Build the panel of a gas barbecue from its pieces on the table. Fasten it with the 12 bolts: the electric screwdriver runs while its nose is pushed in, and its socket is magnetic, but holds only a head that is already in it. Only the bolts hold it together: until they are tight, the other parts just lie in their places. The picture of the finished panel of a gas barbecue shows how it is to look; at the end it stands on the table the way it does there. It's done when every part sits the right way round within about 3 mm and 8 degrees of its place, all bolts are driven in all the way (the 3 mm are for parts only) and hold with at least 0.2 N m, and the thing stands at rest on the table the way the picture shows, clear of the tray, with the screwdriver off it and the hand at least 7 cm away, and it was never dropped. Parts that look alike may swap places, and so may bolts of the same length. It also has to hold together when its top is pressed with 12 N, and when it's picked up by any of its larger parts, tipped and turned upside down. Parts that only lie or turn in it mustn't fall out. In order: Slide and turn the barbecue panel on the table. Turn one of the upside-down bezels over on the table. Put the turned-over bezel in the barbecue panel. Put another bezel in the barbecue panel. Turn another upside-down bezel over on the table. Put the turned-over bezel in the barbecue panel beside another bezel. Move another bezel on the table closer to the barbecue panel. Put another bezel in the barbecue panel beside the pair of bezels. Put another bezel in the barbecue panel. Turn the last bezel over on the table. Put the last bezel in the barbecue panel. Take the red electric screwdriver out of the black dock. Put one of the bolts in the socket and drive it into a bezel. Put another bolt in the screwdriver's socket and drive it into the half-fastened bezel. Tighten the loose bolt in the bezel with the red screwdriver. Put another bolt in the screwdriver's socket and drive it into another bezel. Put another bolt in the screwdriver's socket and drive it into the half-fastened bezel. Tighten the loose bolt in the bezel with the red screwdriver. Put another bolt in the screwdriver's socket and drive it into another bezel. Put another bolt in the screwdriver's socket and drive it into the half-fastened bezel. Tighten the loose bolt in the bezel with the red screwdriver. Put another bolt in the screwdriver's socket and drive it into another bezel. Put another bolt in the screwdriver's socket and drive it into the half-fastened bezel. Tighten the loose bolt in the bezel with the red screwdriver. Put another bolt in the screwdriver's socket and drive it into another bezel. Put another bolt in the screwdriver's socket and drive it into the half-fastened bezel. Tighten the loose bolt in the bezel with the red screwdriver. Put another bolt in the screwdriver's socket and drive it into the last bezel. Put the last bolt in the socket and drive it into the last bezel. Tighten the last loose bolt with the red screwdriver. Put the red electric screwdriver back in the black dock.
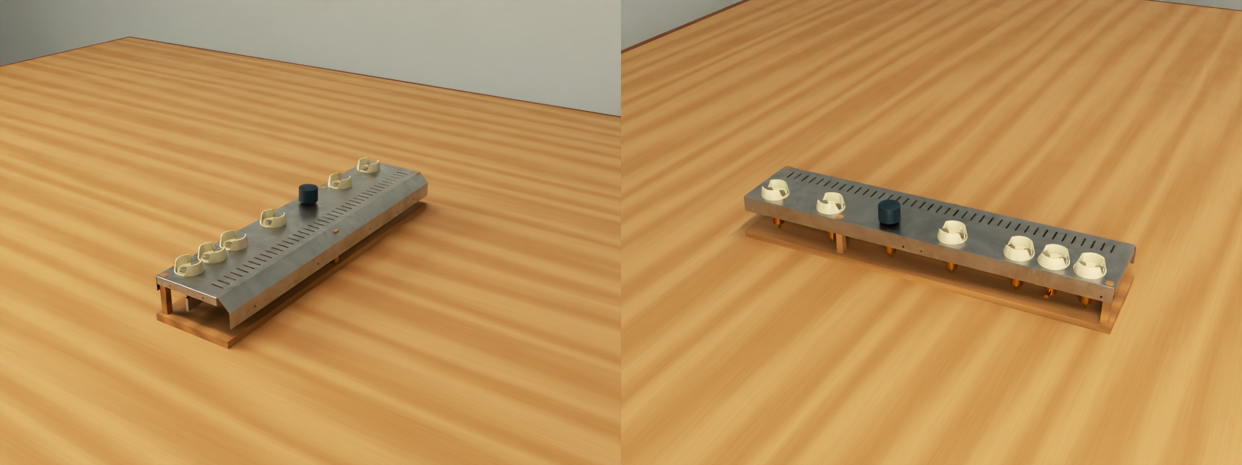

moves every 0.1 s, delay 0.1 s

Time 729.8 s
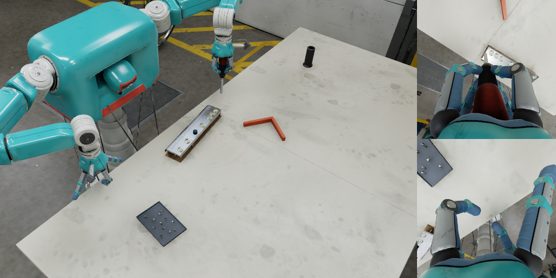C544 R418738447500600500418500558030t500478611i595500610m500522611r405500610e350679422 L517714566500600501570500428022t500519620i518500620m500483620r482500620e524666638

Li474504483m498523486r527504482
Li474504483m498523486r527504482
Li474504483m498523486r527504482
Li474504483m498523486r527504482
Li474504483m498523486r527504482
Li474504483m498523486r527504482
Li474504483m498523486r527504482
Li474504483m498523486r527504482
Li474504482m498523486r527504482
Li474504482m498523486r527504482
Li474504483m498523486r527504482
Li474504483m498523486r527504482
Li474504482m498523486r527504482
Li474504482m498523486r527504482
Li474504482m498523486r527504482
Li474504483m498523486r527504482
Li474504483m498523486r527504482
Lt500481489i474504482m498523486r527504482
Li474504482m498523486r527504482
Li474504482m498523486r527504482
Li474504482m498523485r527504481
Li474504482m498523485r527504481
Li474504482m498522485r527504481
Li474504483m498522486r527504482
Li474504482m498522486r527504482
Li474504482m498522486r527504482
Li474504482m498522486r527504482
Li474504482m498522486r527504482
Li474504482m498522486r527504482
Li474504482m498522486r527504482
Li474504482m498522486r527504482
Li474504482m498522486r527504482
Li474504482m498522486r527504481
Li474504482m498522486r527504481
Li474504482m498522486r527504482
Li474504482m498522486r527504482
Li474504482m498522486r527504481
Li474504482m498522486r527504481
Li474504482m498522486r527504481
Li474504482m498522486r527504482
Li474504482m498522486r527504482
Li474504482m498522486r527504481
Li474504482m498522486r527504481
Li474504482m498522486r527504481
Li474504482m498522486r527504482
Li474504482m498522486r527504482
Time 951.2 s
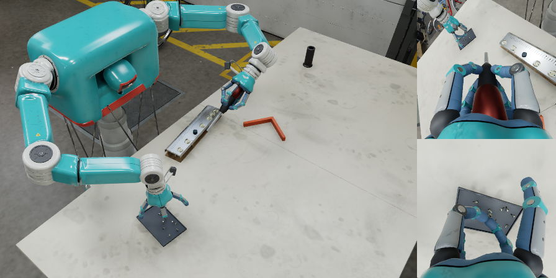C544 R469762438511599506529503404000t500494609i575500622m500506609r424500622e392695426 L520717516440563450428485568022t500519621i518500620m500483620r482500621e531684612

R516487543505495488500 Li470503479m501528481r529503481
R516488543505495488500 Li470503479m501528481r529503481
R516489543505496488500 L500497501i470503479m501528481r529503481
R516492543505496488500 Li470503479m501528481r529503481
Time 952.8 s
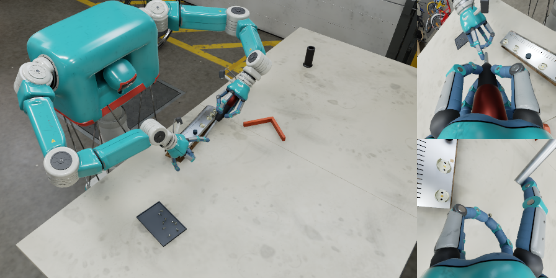C544 R489753489554579529547500412000t500494609i575500622m500506609r424500622e400708434 L515724512442564451427485567022t500519621i518500620m500483620r482500621e531687609

L492505496i470503479m501528480r529503480
Li470503479m501528480r529503480
Li470503479m501528481r529503481
Li470503479m501528481r529503481
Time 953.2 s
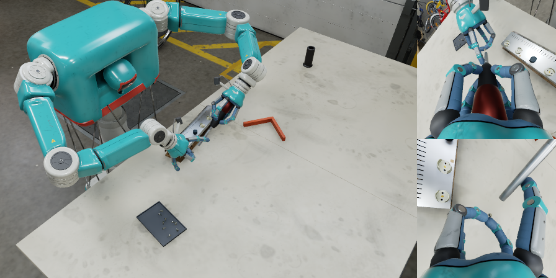C544 R489753489554579529547500412000t500494609i575500622m500506609r424500622e400708434 L512728509442564450427485567022t500519621i518500620m500483620r482500621e531689607

L499498500i470503479r529503481
Li470503479m501528480r529503480
Li470503479m501528480r529503480
Li470503479m501528480r529503480
Li470503479m501528480r529503480
Li470503479m501528480r529503480
Li470503479m501528480r529503480
Li470503479m501528480r529503480
Li470503479m501528480r529503480
Li470503479m501528480r529503480
Li470503479m501528480r529503480
Li470503479m501528480r529503480
Li470503479m501528480r529503480
Li470503479m501528480r529503480
Li470503479m501528480r529503480
Li470503479m501528480r529503480
Li470503479m501528480r529503480
Li470503479m501528480r529503480
Li470503479m501528480r529503480
Li470503479m501528480r529503480
Li470503479m501528480r529503480
Li470503479m501528480r529503480
Li470503479m501528480r529503480
Li470503479m501528480r529503480
Li470503479m501528480r529503480
Li470503479m501528480r529503480
Li470503479m501528480r529503480
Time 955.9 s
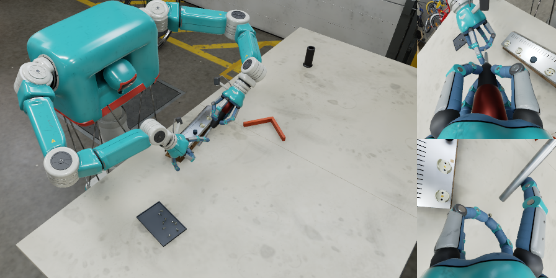C544 R489753489554579529547500412000t500494609i575500622m500506609r424500622e400708434 L512728509442564450427486567022t500519621i518500620m500483620r482500621e531689607

Li470503479m501528480r529503480
Li470503479m501528480r529503480
Li470503479m501528480r529503480
Li470503479m501528480r529503480
Li470503479m501528480r529503480
Li470503479m501528480r529503480
Li470503479m501528480r529503480
Li470503479m501528480r529503480
Li471503479m501528480r529503480
Li471503479m501528480r529503480
Li470503479m501528480r529503480
Li470503479m501528480r529503480
Li471503479r529503480
Li471503479r529503480
Li471503479r529503480
Li471503479r529503480
Li471503479r529503480
Li471503479r529503480
Li471503479r529503480
Rm500490491 Li471503479r529503480
Li471503479r529503480
Li471503479r529503480
Li471503479r529503480
Li471503480r529503480
Li471503480r529503480
Li471503480r529503480
Li471503480r529503480
Li471503480r529503480
Li471503480r529503480
Li471503480r529503480
Li471503480r529503480
Li471503480r529503480
Li471503480r529503480
L499498500i471503480r529503480
L497499498i471503480r529503480
L494501496i471503480r529503480
L492503493i471503480r529503480
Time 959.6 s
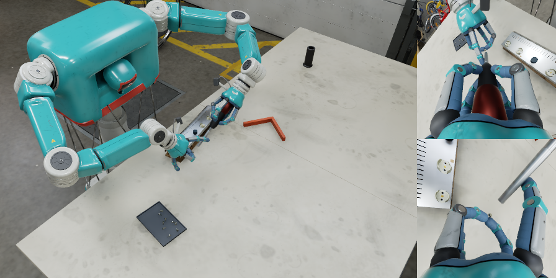C544 R489753489554579529547500412000t500494609i575500622m500506609r424500622e400708434 L511728508442564450427485567022t500519621i518500620m500483620r482500621e531689606

L492504493i471503480r529503480
L493503495i471503480r529504480
L495501497i471503480r529504480
Li471503480r529504480
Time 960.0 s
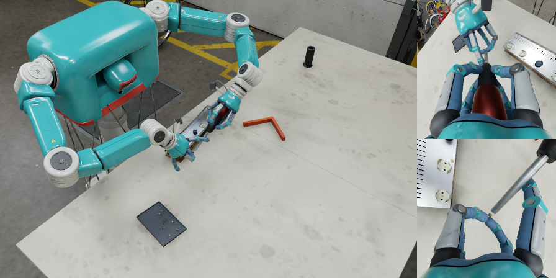C544 R489753489554579529547500412000t500494609i575500622m500506609r424500622e400708434 L508731505442564451427486567022t500519621i518500620m500483620r482500621e530690604

L499499500i471503480r529504480
Li471503480r529504480
Li471503480r529504480
Li471503480r529504480
Lt500480489i471503480r529504480
Li471503480r529504480
Li471503480r529504480
Li471504479r529504479
Lt500480488i471504479r529504479
Li471504479r529504479
Li471504480r529504480
Li471504480r529504480
Li471504480r529504480
Li471504480r529504480
Li471504480r529504480
Li471504480m501528481r529504480
L499498501i471504480m501528481r529504480
L498499500i471504480r529504480e501497499
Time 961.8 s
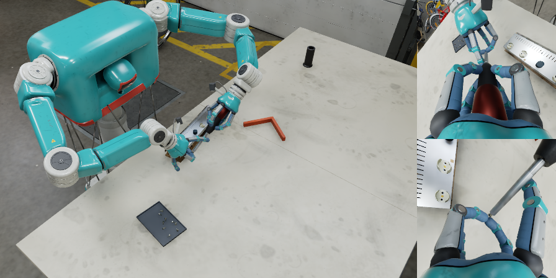C544 R489753489554579529547500412000t500494609i576500622m500506609r424500622e400708434 L508731505442564450427486567022t500519621i518500620m500483620r482500621e530691603

L497501499i471504480r529504480
R499498500 L496501498i471504480r529504480
L496501498i471504480r529504480
L496502499i471504480r529504480
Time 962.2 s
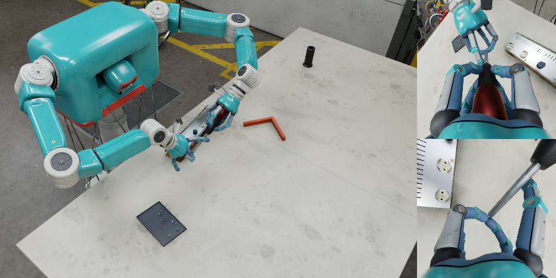C544 R489753489554579529546500411000t500494609i576500622m500506609r424500622e400708434 L507732504442564450427486567022t500519621i518500620m500483620r482500621e531690603

L497501499i471504480m501528481r529504480
L499499498i471504480m501528481r529504480
L499499498510489509500i471504480m501528481r529504480
L499499499522476519500i471504480m501528481r529504480
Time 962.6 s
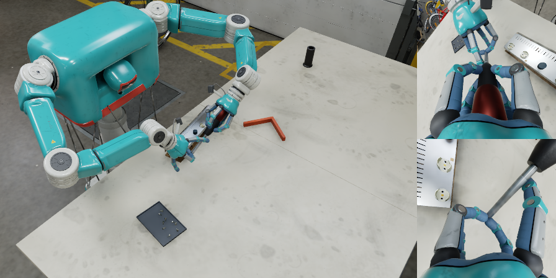C544 R489753489554579529546500411000t500494609i576500622m500506609r424500622e400708433 L507733504442564451427485567022t500519621i518500620m500483620r482500621e530691602

L499498500527469524500i471504480m501528481r529504480
Rm500490492 L498498500529467526500i471504480r529504480
L498498500529467526500i471504480r529504480e501485498
Rt500507495m500489492 L499499500528468525500i471504480r529504480
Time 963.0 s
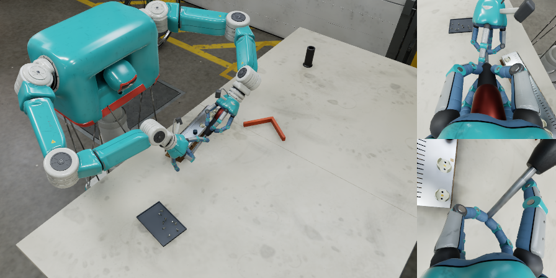C544 R489753489554579529547500411000t500494609i576500622m500505609r424500622e400708433 L507733504441564450421442520022t500519621i518500620m500483620r482500621e531687601

L499499500519478517500i471504480r529504480
Li471504479m501528480r529504480
L499498500501498501500i471504479m501528480r529504480
Li471504479m501528480r529504480
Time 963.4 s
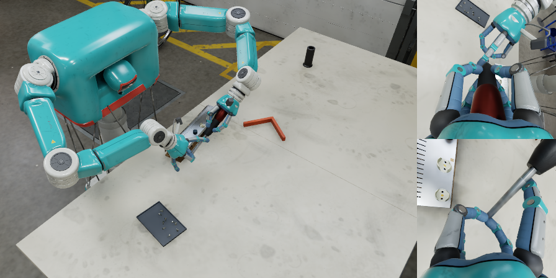C544 R489753489554579529547500411000t500495610i576500622m500506609r424500622e400708433 L507733504441563450438424478022t500519621i518500620m500483620r482500621e531683601

Li471504479m501528480r529504480
Li471504479m501528480r529504480
Li471504479m501528480r529504480
L499498500494506495500i471504479m501528480r529504480
L499498500486515487500i471504479m501528480r529504480
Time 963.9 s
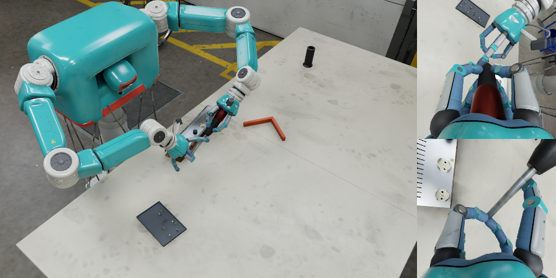C544 R489753489554579529547500411000t500495610i576500622m500505609r424500622e400708433 L507733504441563450438425479022t500519621i518500620m500483620r482500621e531683601

L499498500485516487500i471504479m501528480r529504480
Rt500507494 L499499500492509493500i471504480m501528480r529504480
Li471504479m501528480r529504480
L498498500499500499500i471504479m501528480r529504480
